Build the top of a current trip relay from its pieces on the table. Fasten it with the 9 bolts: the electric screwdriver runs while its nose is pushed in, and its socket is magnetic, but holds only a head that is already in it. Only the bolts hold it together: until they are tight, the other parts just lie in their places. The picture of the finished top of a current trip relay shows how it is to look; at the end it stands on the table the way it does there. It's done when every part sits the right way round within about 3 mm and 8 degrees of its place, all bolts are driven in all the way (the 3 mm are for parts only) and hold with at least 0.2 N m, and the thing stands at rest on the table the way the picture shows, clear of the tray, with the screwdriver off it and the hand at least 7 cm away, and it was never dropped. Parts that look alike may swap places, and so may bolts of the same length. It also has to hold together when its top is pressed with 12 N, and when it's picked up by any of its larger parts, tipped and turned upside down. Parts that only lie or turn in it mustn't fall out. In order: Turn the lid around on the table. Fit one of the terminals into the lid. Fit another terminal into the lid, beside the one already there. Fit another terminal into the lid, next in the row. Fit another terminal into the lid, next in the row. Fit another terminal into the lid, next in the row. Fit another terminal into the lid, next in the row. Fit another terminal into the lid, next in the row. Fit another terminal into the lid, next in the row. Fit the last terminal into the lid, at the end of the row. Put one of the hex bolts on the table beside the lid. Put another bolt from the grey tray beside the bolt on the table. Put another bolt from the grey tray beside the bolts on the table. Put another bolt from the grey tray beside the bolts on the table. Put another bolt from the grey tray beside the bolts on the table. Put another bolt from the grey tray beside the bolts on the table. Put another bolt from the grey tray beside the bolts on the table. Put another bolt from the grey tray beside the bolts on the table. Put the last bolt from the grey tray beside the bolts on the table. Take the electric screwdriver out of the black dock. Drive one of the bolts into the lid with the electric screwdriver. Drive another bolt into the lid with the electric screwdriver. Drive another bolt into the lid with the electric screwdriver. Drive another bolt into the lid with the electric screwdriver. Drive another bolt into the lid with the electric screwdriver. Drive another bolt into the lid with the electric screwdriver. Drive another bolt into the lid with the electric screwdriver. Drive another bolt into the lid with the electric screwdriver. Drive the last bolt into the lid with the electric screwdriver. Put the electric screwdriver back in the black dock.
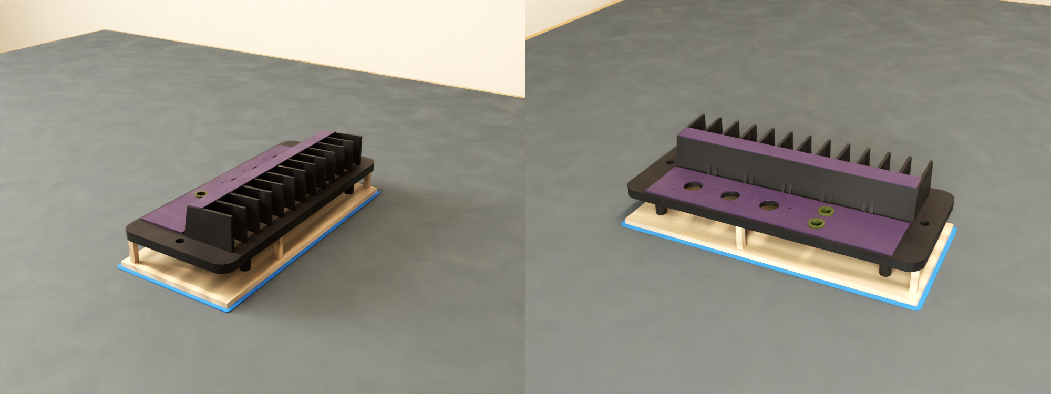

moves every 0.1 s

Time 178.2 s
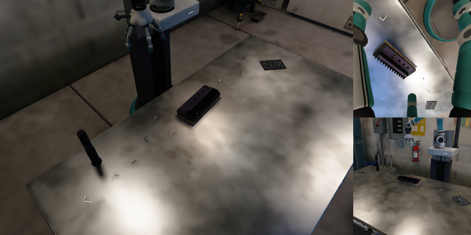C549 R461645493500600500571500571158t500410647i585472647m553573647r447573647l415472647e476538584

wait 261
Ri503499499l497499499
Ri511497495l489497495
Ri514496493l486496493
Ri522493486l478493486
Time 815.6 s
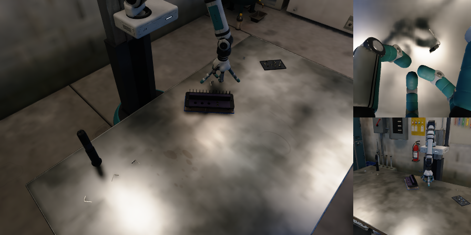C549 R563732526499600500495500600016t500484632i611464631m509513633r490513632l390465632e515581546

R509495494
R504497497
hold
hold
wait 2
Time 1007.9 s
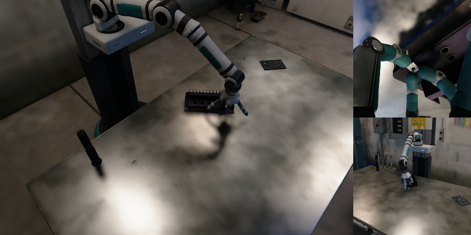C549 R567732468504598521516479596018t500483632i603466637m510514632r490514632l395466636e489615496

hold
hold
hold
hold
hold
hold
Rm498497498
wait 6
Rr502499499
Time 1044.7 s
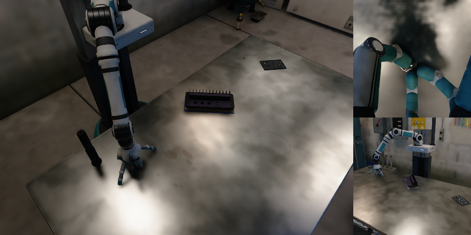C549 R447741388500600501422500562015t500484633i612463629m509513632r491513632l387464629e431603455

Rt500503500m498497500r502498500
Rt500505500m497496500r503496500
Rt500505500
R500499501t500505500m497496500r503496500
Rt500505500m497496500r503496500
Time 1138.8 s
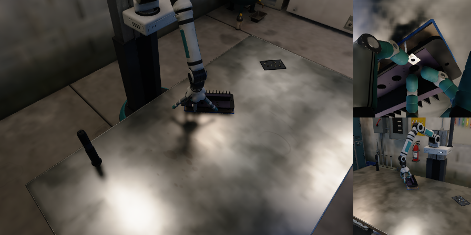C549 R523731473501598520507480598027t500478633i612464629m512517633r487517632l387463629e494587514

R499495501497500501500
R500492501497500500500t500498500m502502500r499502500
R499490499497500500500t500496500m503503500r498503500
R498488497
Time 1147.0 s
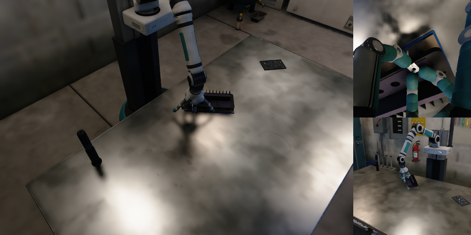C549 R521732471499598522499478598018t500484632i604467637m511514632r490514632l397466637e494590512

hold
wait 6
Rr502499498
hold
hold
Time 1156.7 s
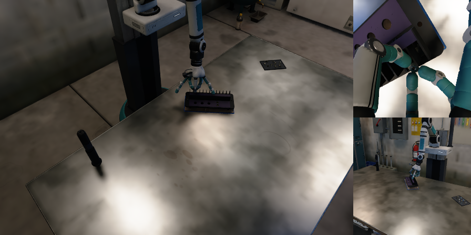C549 R524726494498594466507534594017t500485633i601467639m510514632r490514632l399466638e505569536

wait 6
R498500500l501501501
Ri499501501
R498502500l502501501
R498503501500499500500i498501501
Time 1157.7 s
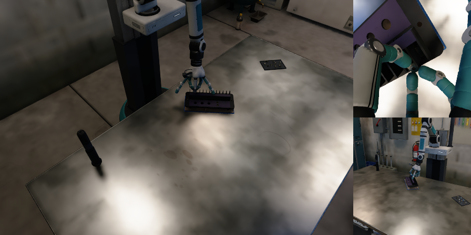C549 R524726494498594466507534594017t500485633i600468639m510514632r490514632l398466638e505570536

R498503501500497500500i499500500r503499498
R498503501500495500500t500504497i498500501m498497498r502497498l505503503
R498503501501494501500t500505497i496501502m497496498l506504504
R498503502501494501500t500504497i494502504
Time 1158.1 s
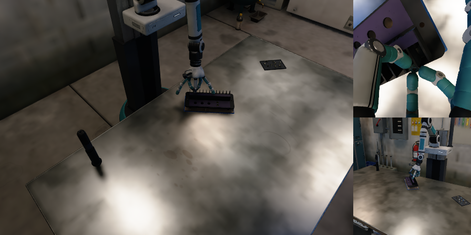C549 R524727494501594465502535594017t500485632i598468640m510515633r490515632l400464638e505570535

Ri494502503
R498503502i495502503m498496497l505506504
R498503502500502501500
R497503502500506501500t500504498i497501501
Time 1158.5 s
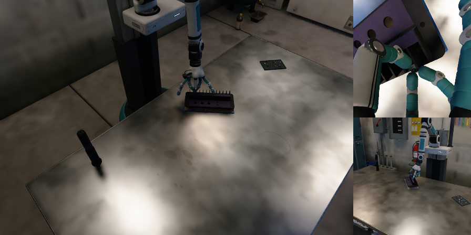C549 R524727494501594465502535594017t500486632i591470644m510515633r490515633l400465638e505570535

R497503501501508502500
R496503500501508502500
R496503499501508502500
R496504499501508502500
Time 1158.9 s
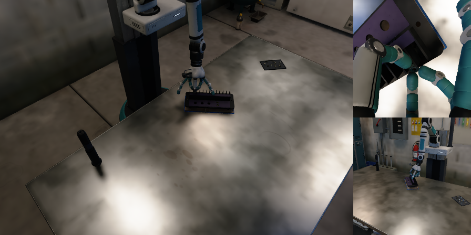C549 R524727494498594465512535593017t500485633i589471645m510515633r490515633l398467638e505570535

R496503500
hold
R496502501501498502500
R497503501501495502500
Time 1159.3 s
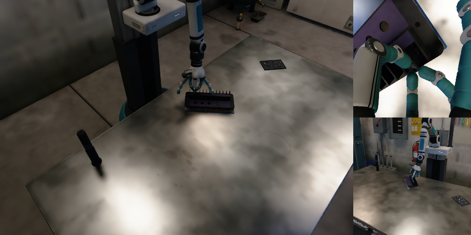C549 R524727494498594465511535593017t500485633i589471645m510514633r490515632l399466638e506570535

R497503501501495501500
R497502502501495501500
hold
hold
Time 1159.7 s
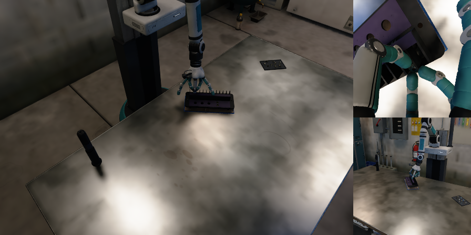C549 R524727494500594466507534594017t500485633i589471645m510514633r490515632l400463638e505570535

hold
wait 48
R498502503
R498502503500500502500
hold
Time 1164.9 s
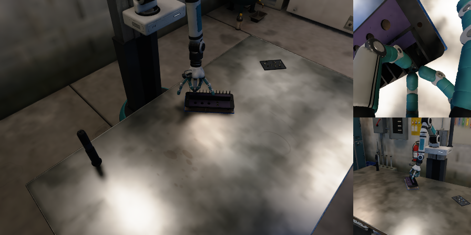C549 R524727494499594465507535593017t500485633i589471645m510514633r490515632l400463638e505570535

R497503502
R497504502501497501500
R498504503501494501500
R498503504501492502500
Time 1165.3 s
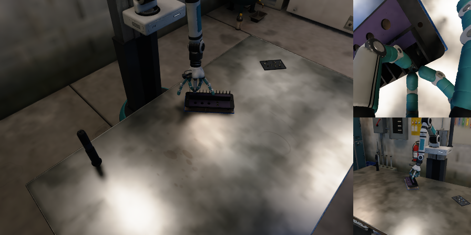C549 R524727494500594465506535594017t500485633i589471645m510514632r490514632l400462638e505570535

R498503504501492502500
R498503504501493502500
R498503504501496502500
R498503503501501502500
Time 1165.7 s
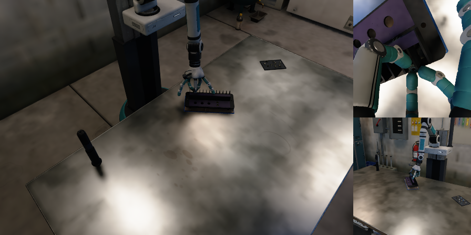C549 R524727494503594465499535594017t500485633i589471645m510514632r489514633l401461638e505570534

R497504503501505502500
R497504502501508502500
R496503502501509502500
R495504501501509503500l506504504
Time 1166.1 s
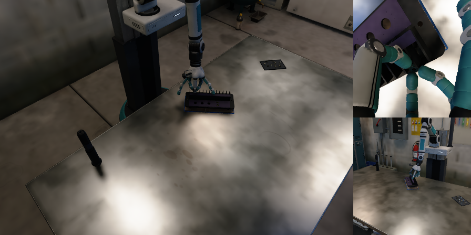C549 R524727494500594465507535593017t500486633i589471645m510514632r490514633l398466637e505570535

R495505501501509503500
R496504501502507502500l506502504
hold
R496503501501499502500
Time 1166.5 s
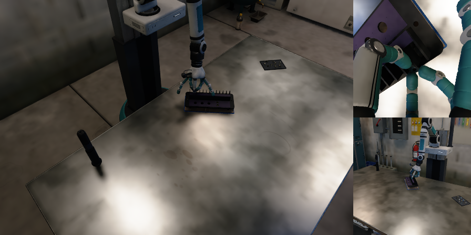C549 R524728494497594466516534593016t500486632i589471645m510514633r490514632l397467636e506571535

R496503502501494502500
R496503502501493502500
R497503502501493502500
Rr502497498
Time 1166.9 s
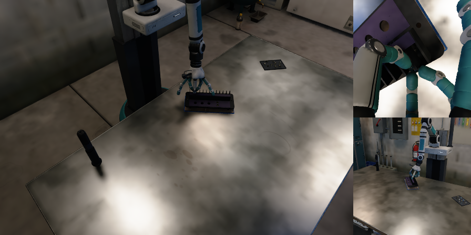C549 R524728494499594465508535593016t500486632i589471645m510514632r490514632l398462636e505571535

hold
hold
R498503503501498502500
hold
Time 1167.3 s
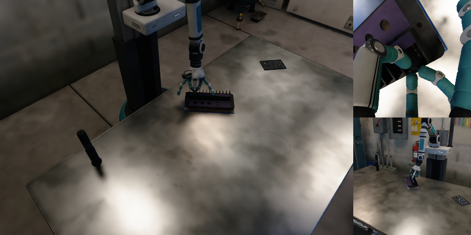C549 R524728494499594465507535594016t500486632i589471645m510514632r490513632l399461637e505571535

hold
hold
hold
hold
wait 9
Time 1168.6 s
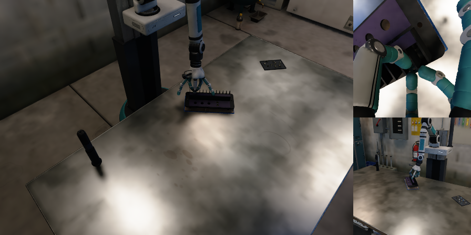C549 R524728494500594465507535594016t500486632i589471645m510514632r490513632l399461637e505571535

hold
hold
hold
hold
hold
hold
hold
hold
hold
hold
hold
hold
hold
hold
R497503503
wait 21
R498501502
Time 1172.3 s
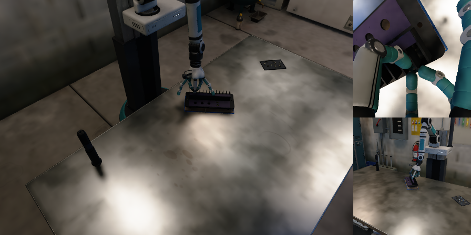C549 R524728494500594465507535594016t500486632i589471645m510514632r490513632l399461637e505571535

R498499501501500502500
R498497501
R499497502l505506504
R499497502l506505504
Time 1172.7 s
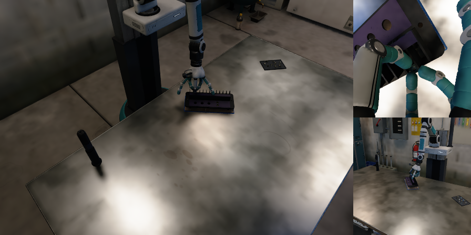C549 R524727494499594466507534594016t500486632i589471645m510514632r490513632l400465638e505570536

R498497502
R498495502l506504504
R498493502
R498493502l505503503
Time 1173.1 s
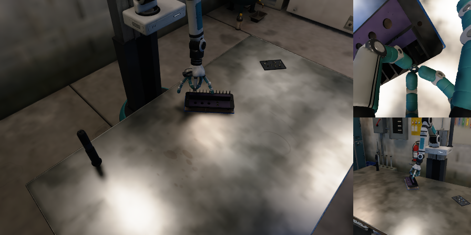C549 R524724495498594466506534594016t500486632i589471645m510514632r490513632l405469642e504568537

R499494501l505502503
R499496501
R499497502l503501502
hold
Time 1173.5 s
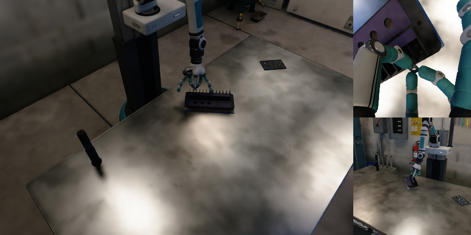C549 R524723495498594466506534594016t500486632i589471645m510514632r490513632l410471644e503567538

hold
hold
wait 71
R499499499m498497498
R499499498502500499500t500503498i502499500l498500499
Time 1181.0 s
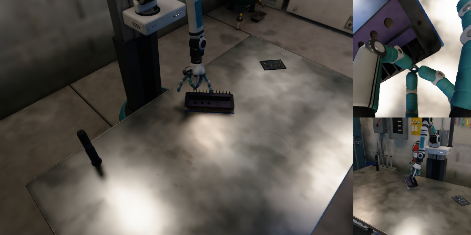C549 R524723495498594466506534594016t500486632i589471645m510514632r490513632l411471645e503566538

R499500498502500498500i503499499r502498499l497499498
Ri504499498m498497499l496499498
Ri503499498l496498498
Rt500502498i504499498l496499498
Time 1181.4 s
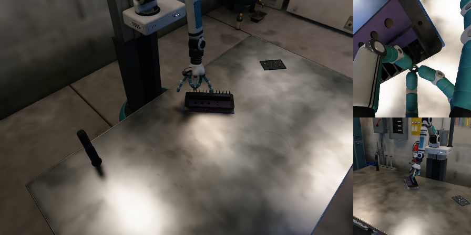C549 R524723495499595468506532594016t500486632i593470643m510514633r490513633l407470643e503566537

Rm498498498l497499498
R499499500i503499498l497499498
Ri502499498l497499498
Ri503499498r501499499l497499498
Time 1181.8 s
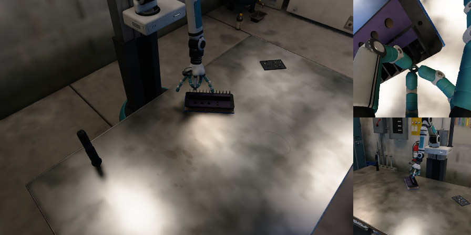C549 R524723495499595468506532594016t500486632i596469641m510514633r490513633l404469641e503566537

Rt500502499
R499499500501500501500i503499499l497499499
Ri502499499m499498499l498499499
Rl498499499
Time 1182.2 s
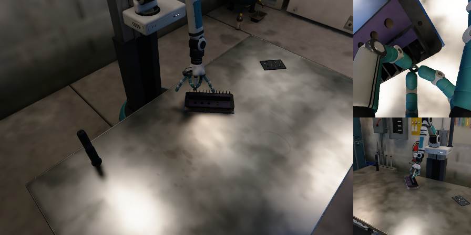C549 R524723495498595469506532595016t500486633i600467639m510513633r490513632l400468639e503566537

Ri501500499
Rl498500499
hold
Ri501500499l499500499
hold
R499500500
R499501500500499499500
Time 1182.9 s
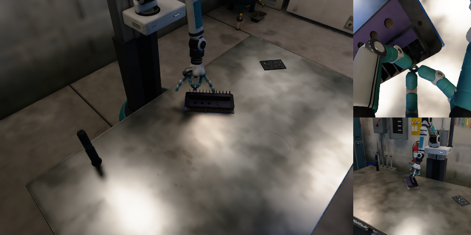C549 R524723495499595469506532595016t500486633i601467638m510513633r490513632l399467638e503567537

R498502500i501499500
R498503499
R499504499
R499504500
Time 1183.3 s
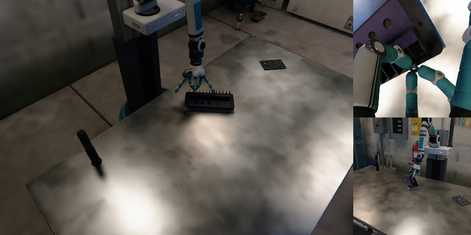C549 R524725494499595469506531595016t500486633i603466638m510513633r490513632l398467638e503568536

R499503500i501500499
R499503499
hold
R499502500i499500500
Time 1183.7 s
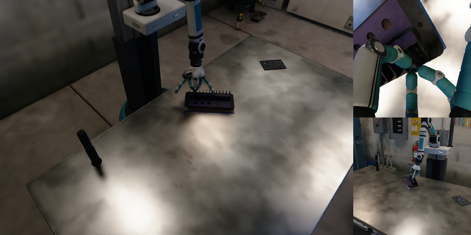C549 R524726494499595469506531595016t500486633i603466637m510513633r490513632l398467638e504569535

hold
hold
hold
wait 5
R498501500
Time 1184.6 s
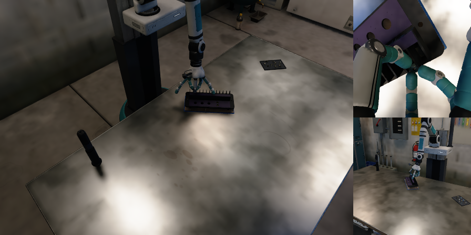C549 R524726494500595468506532595016t500486633i602467638m510513633r490513632l398467638e504569535

hold
hold
R498501500
R498502501
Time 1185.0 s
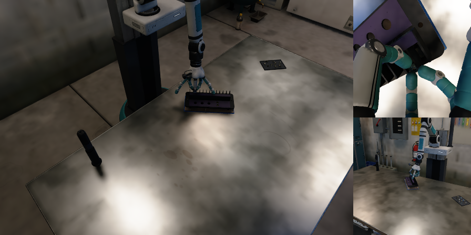C549 R524726494500595468506532595016t500486633i602467638m510513633r490513632l398467637e504569535

R498503501500498500500
R498503502500495501500
R498502502500494501500l500501501
R499502502500494501500
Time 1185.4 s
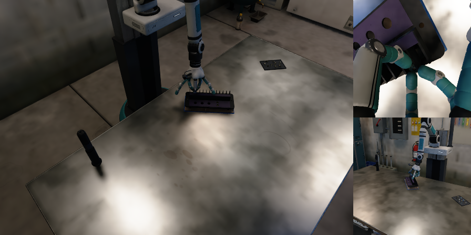C549 R524727494501595468502532595016t500486633i602467638m510513633r490513633l397464637e504570534

hold
R498501502500500501500l500502500
R498501501500504500500l499501499
R498501501501506500500
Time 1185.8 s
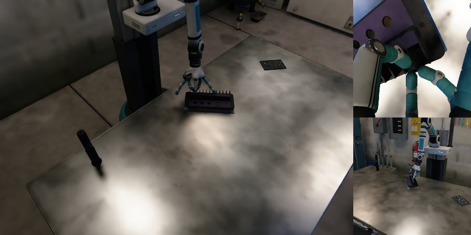C549 R524727494502595468501532595016t500486633i602467638m510514633r490513633l394466635e504570534

R497500501501508501500l503501502
R497500500500508501500l505500503
R497501500500508500500m498498498
R496501500500507500500
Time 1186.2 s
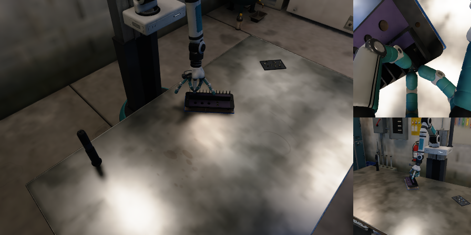C549 R524727494498595468509532594016t500486633i602467638m510513633r490513632l394466635e505570535

hold
hold
R497501501501497501500
R498501501501494501500
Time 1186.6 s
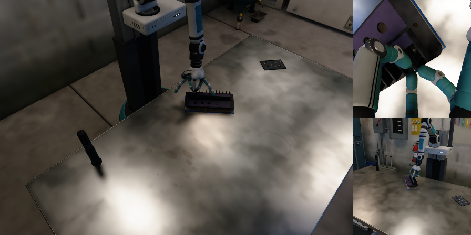C549 R523727494498595468512532594016t500486633i602467638m510513633r490513632l395465635e505570535

R498501501500493501500
R499500501500494500500
hold
hold
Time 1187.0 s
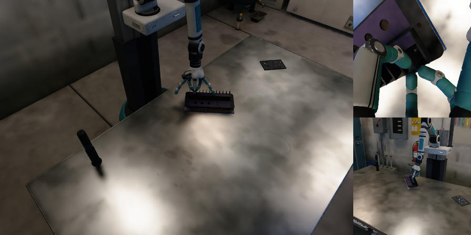C549 R524727494500595468506532595016t500486633i602467638m510513633r489513632l396464635e504570534

R498501501
hold
hold
hold
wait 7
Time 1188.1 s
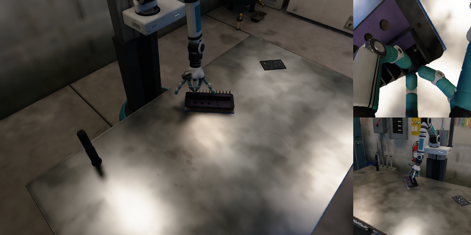C549 R524727494500595468506532595016t500486633i602467638m510513633r489513632l396464635e504570534

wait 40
Ri501500500r502499499l501503501
R499500500499501502500t500501499i503500499m499499499r501500499
R500500498498502502500t500498500i507498495m500501500r500501500l495501497
R500500498494501502500t500495500i509497493m501502500r499502500l495500497
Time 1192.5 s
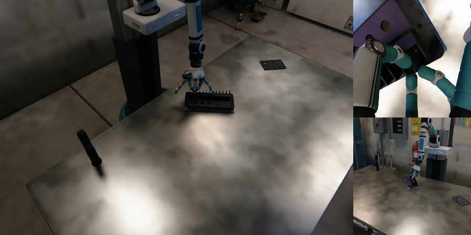C549 R524727494499594467507533594016t500486633i605466636m510513633r489513632l395465635e505570535

R499499500489500502500i508497493m501503500l495499497
R499498500486500502500t500495500m501502500r499502500l495499496
R500499500485500502500t500498500r500501500
R499499499489500501500t500496500m503503500r498504500
